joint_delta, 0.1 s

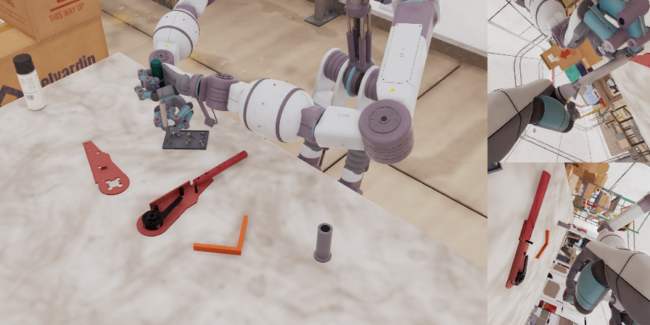R joints 13 57 -26 113 -45 26 10, 594 -201 952, 91 37 -20, -38 93 3, 0, tips 25 50 133, 28 68 135, 9 56 79. L joints 76 29 -89 109 -46 -16 26, 659 -229 1118, 88 -48 -1, 48 87 -9, 0, tips 47 -76 128, 30 -50 81, 8 -50 80. Torso joints 546. Base. Camera 1337 900 1970, -52 -54 -66, -70 71 -3

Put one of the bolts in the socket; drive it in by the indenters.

R500501499501500499501501t503516490i504482488m500500500 L497500502499497501500500t499497499i501491491m500495496 B500500500
